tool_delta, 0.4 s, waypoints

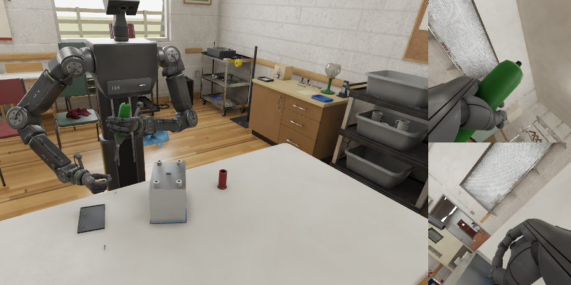R -359 625 902, 97 1 22, 22 0 -97, 0, tips 17 35 90, 17 43 90, 5 38 53, -8 36 48, -18 35 43. L -339 369 901, -79 -35 -50, -57 15 81, 0, tips 14 -45 102, 17 -65 105, 4 -38 104, -10 -50 102, -23 -50 91. Base. Camera 791, 2 44 90, 100 -5 0

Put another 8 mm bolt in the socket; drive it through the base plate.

R500500500500500500500t500504498i500497499r500500500l500500500 L500500500500500500500t499474485i500508500m501512493r500500500l501501500 B500500500
